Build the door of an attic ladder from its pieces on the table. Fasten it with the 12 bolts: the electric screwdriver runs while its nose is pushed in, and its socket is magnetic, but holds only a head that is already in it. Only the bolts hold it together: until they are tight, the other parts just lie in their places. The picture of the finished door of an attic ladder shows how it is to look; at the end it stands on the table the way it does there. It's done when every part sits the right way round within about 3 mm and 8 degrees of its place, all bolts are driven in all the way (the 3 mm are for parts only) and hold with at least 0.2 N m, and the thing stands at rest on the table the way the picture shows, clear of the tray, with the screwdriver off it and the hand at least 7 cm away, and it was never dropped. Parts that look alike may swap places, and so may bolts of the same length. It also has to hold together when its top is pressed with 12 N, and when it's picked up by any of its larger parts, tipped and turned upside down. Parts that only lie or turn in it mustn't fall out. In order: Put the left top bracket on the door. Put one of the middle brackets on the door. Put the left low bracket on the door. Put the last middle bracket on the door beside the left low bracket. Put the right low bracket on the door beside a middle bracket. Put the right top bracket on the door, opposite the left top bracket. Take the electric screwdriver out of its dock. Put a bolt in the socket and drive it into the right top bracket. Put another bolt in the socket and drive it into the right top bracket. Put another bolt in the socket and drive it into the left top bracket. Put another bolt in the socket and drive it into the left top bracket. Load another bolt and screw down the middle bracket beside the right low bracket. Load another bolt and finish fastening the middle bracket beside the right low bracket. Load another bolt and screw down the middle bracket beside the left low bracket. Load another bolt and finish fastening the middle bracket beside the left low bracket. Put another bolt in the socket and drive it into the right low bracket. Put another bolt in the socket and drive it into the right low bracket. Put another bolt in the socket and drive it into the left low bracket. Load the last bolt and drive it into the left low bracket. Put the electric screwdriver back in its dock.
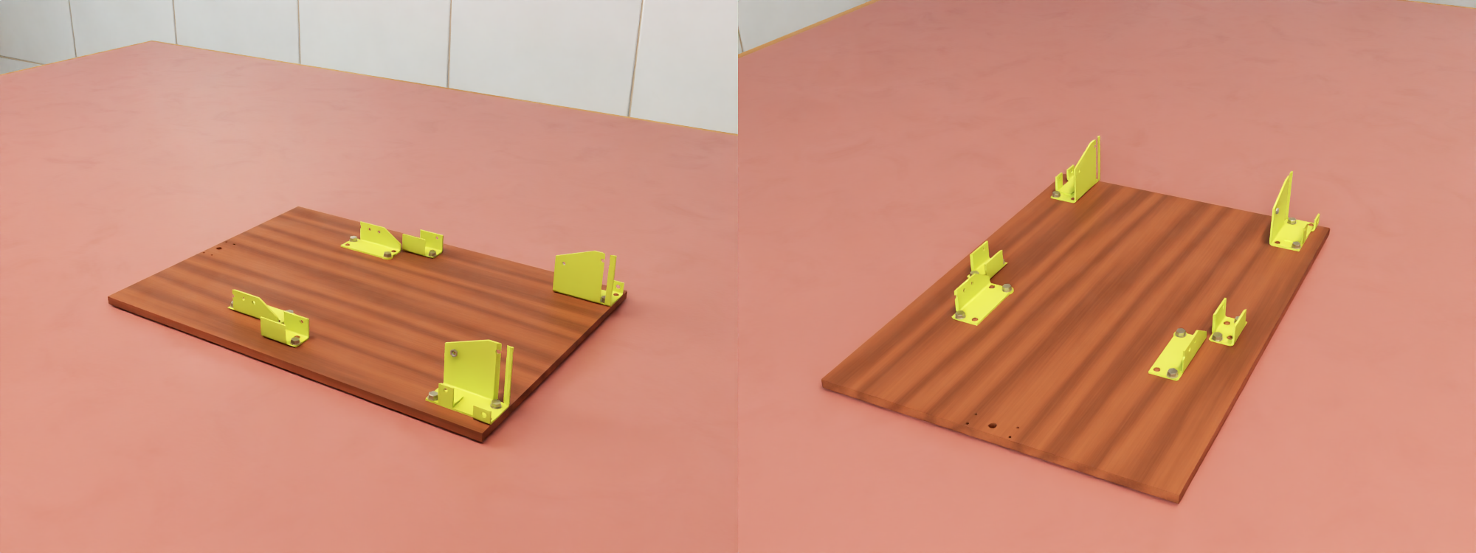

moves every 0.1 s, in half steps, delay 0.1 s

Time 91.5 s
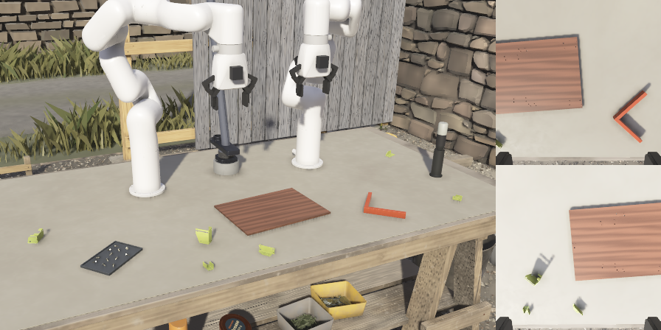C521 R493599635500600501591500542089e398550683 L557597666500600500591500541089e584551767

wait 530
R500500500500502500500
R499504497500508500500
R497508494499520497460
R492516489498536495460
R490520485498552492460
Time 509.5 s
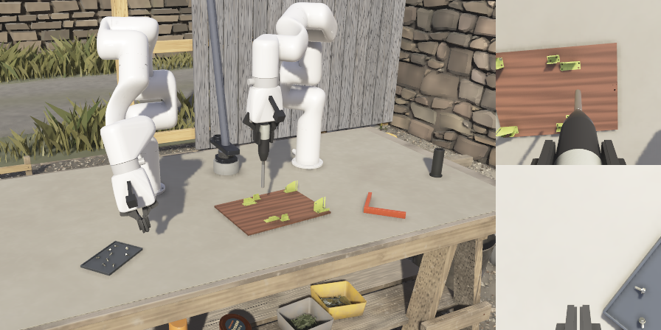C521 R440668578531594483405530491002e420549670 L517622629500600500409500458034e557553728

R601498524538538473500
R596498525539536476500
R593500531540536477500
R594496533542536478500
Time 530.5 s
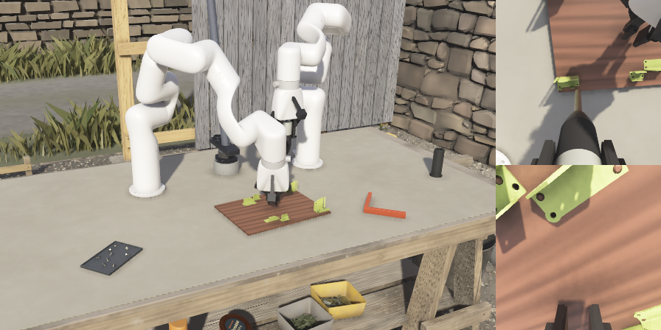C521 R527679647503594534400500510016e450558665 L539635680500600500409500458034e579552777

R497506501 L500504500
R497512501 L500514500
R497514501 L499526502
R500512500 L499534502
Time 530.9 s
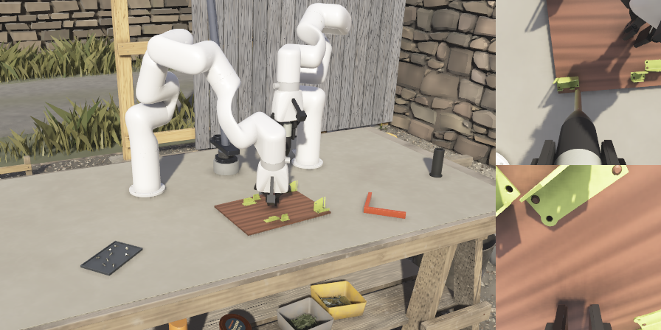C521 R526681648503594534400500510016e451559665 L539638680500600500409500458034e579552776

L499534502
R500506500 L501530503
L502516501
R499504502 L504510502
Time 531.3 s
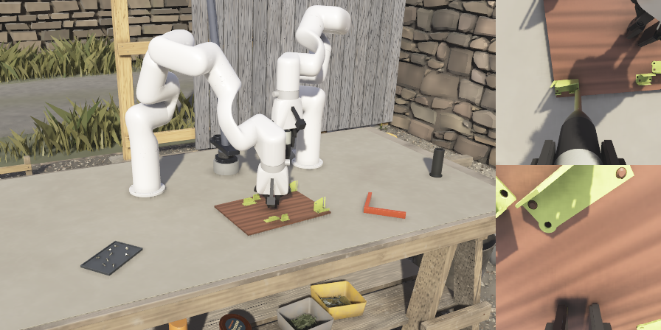C521 R526682647503594534400500510016e451559665 L539644680500600500409500459034e578551775

R499504502 L502504501
L500504500
L500502500e506500497
R497506501 L500502500
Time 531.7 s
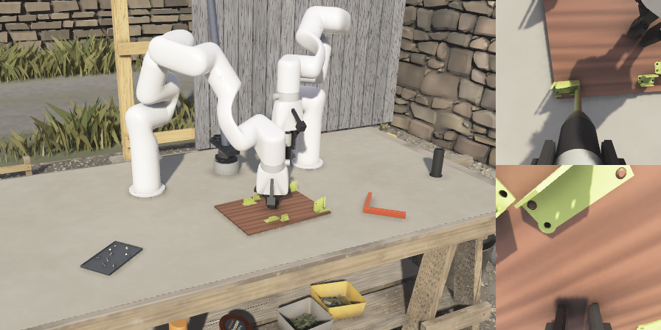C521 R526682647503594534400500510016e451559665 L539645681500600500409500459034e578551775

L500500500
hold
L500502500
L500502500
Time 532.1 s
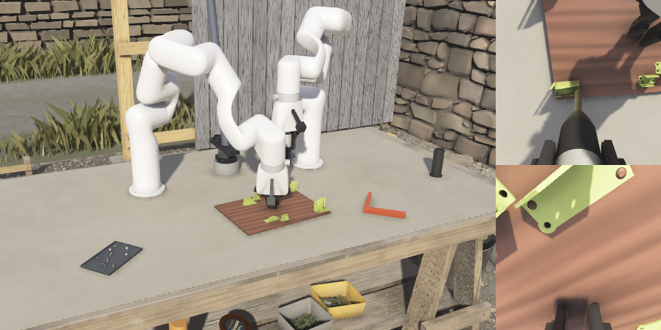C521 R526682647503594534400500510016e451559665 L539645680499600500409499459034e579551774

L500502500
L500500500
hold
hold
hold
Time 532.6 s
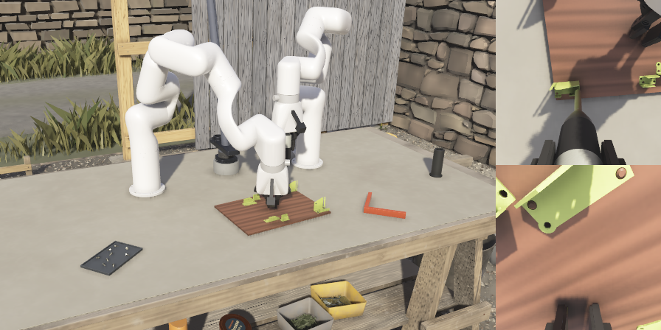C521 R526682647503594534400500510016e451559665 L539646680499600500409499459034e578551774

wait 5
L500500500
L500504500
R497508501 L500506500
R497510501 L501508503
L501512503
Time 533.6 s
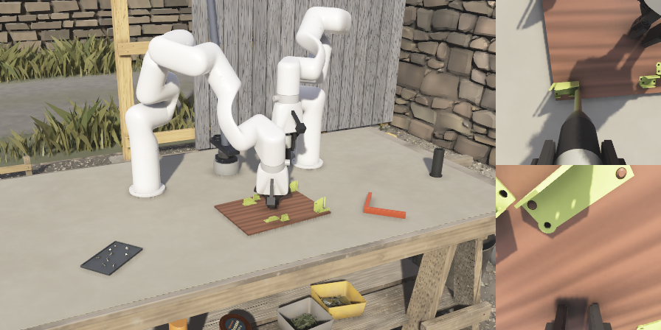C521 R526682647503594534400500510016e451559665 L539646680500600500409500458034e578551774

L501514503
L501514503
hold
L503512504
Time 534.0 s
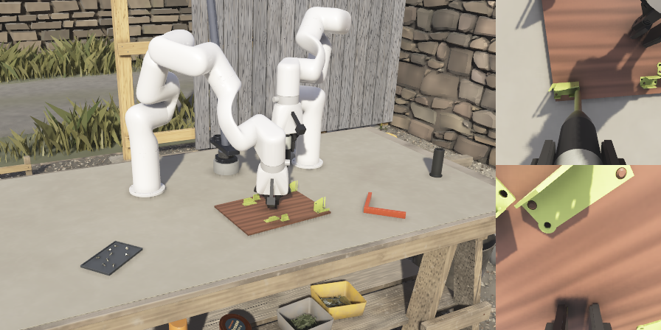C521 R526682647503594534400500510016e451559665 L539647680500600500409500459034e578551773

hold
hold
hold
hold
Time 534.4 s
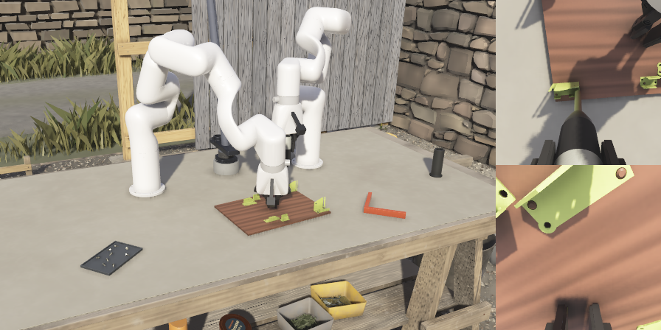C521 R526682647503594534400500510016e451559665 L539647680499600500409500459034e578551773

hold
R495512502
hold
hold
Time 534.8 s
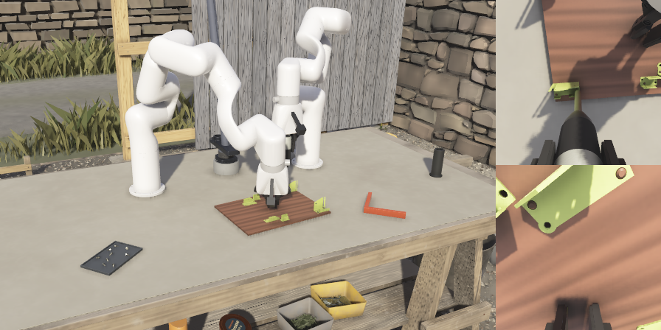C521 R526682647504594534400500510016e451559665 L539647680499600500409500458034e578551773

L502512505
hold
hold
hold
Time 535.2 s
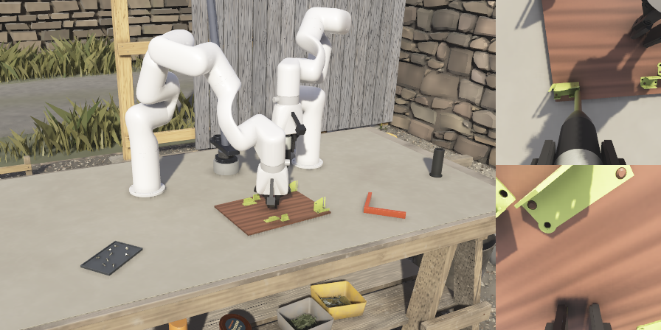C521 R526683647504594534400500510016e451559665 L539648680499600500409499458034e578551774

hold
hold
hold
hold
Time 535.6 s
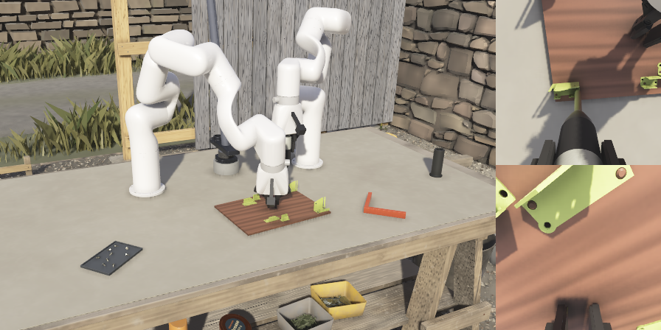C521 R526683647504594534400500510016e451559665 L539648680499600500409499458034e578551774

hold
L503512504
hold
L502512505
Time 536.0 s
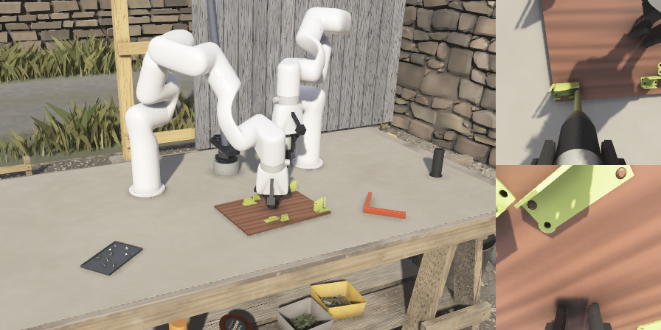C521 R526683647504594534400500510016e451559665 L539648680499600500409499458034e578551773

hold
hold
hold
L503512504
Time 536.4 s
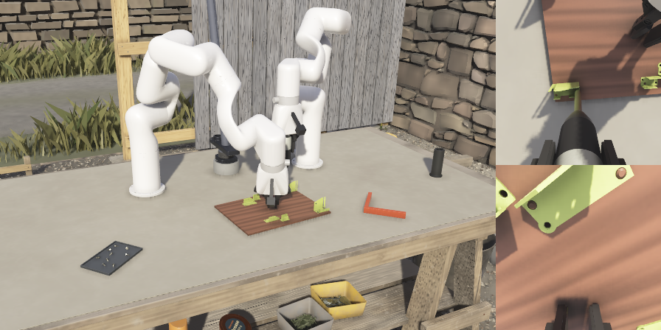C521 R526683647504594534400500510016e451559665 L539648681499600499409499458034e578551774

hold
hold
hold
hold
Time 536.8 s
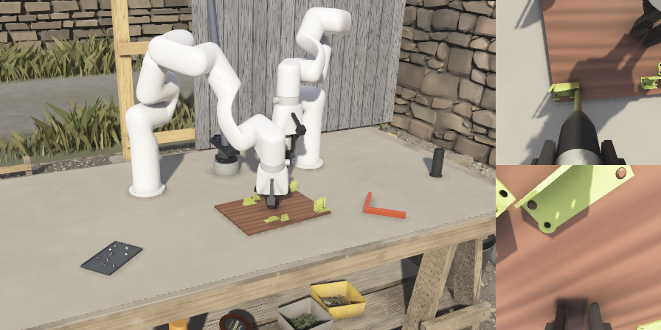C521 R526683647504594534400500510016e451559665 L539648680499600500409499458034e578551773

L502512505
hold
hold
hold
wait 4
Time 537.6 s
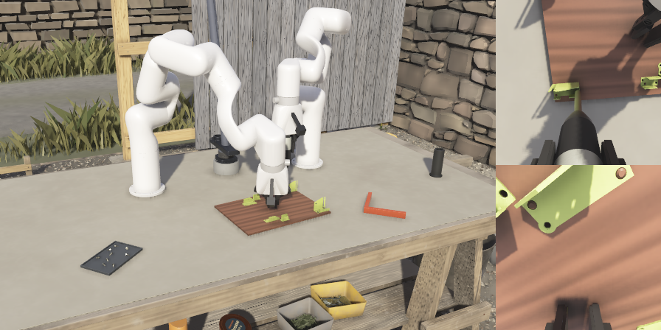C521 R526683647504594534400500510016e451559665 L539648681499600500409499458034e578551774

hold
hold
hold
hold
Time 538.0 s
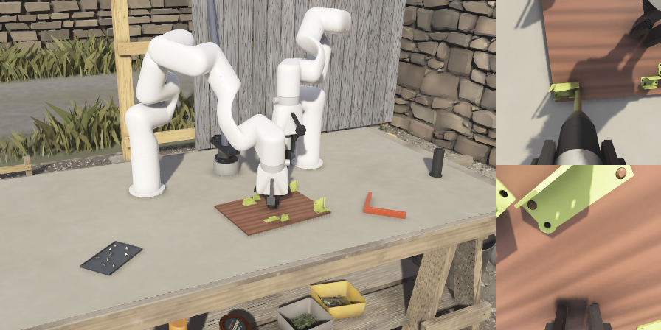C521 R526683647504594534400500510016e451559665 L539648681499600500409499459034e578551774

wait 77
L503510504
L503506504
L501502503
L501498503
L499496502
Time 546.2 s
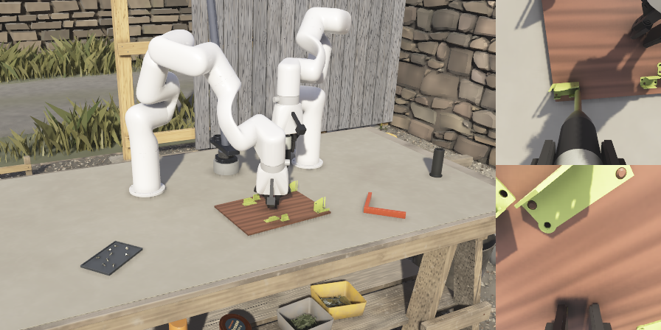C521 R526682647504594534400500510016e451559665 L539647680500600500409499459034e578551774

L501494503
L500490500
L500484500
L498478499
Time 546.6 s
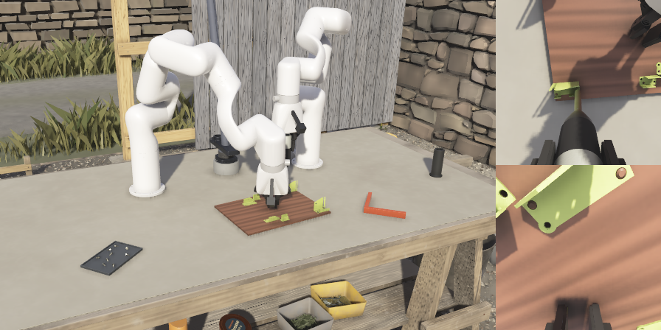C521 R526683647504594534400500510016e451559665 L539646681500600500409500458034e578551774

R495510502 L498472499
R495498502 L500462496
R496480500 L503452490
R491458491499496497500 L507450474
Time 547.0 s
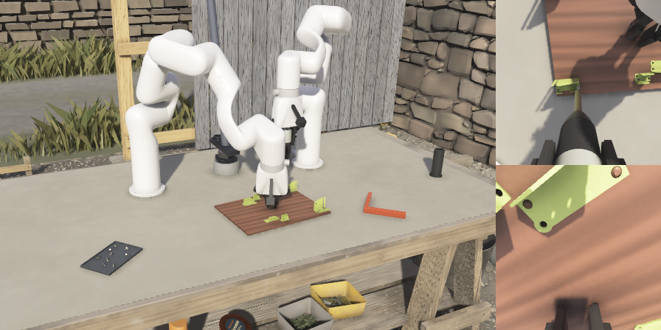C521 R525681648503594534400499510016e450558665 L539639680499600500409499459034e579552776

R486442476497490494500 L514454458
R465446460496482491500 L521464436
R452456446496474486500 L524474420
R441468433495468484500 L519480412
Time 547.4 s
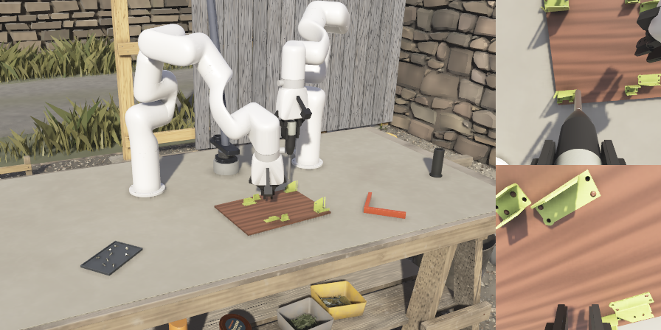C521 R519671640506595532400507498016e442554668 L542631668499600501409500459034e575549768

R433476427492464482500 L514480407
R429488429492464482500 L500482413
R428492428490462481500 L487484415
R425496429489462483500 L465484423
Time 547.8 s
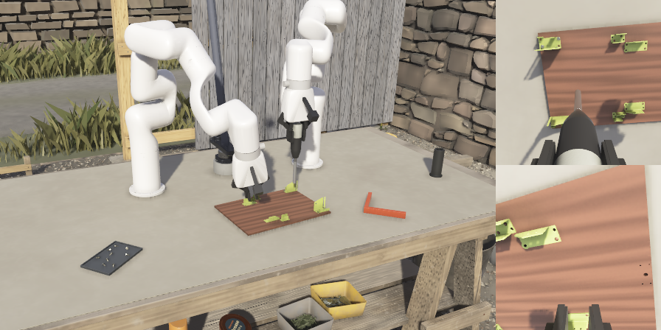C521 R505667625511595528406519471016e434551670 L543628650499600501409500458034e569548752

R425500433489462483500 L450482429
R419504435488462484500 L434482438
R417504438488460484500 L425482445
R416502442486460483500 L420484454
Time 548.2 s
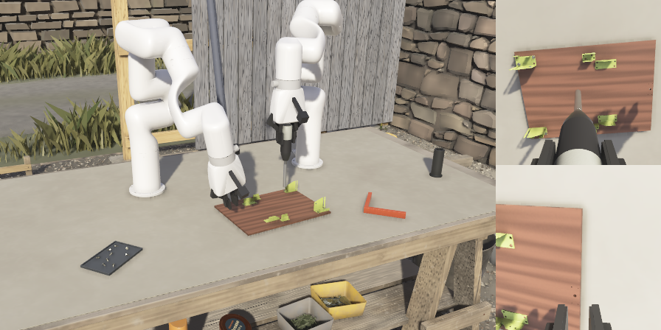C521 R488667612516596524421526445016e429550670 L531624636499600501409500458034e562550737

R415502444486460483500 L427484462
R412502449485460485500 L443486471
R406500451485460485500 L458490481
R409498454485460485500 L480494491
